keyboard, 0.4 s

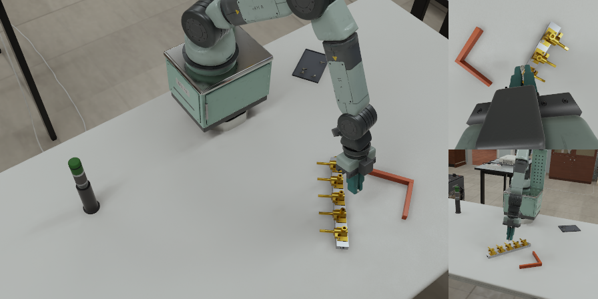R 349 1165 778, 13 97 -21, -83 -1 -56, 8. Camera 1276, 0 79 61, 100 0 0

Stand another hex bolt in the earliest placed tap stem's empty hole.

> a32 f17 s71 k5 e7 l4 x8
